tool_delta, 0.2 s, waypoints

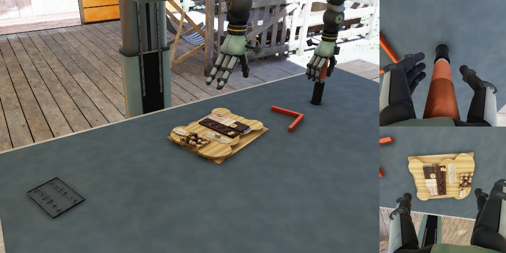R 140 416 1038, -2 100 -4, -66 -4 -75, 126, tips 0 -76 145, 23 100 131, 0 74 147, -23 101 131. L 544 516 1328, 0 100 1, 85 0 52, 71, tips 0 45 145, 23 -44 147, 0 -44 147, -23 -44 147. Base. Camera 644, 0 50 87, 100 0 0

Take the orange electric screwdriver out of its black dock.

R500500500t500500500i500503497m500500500r500502498 L501501505500500500501t500500500i500500500m500500500r500500500 B500500500
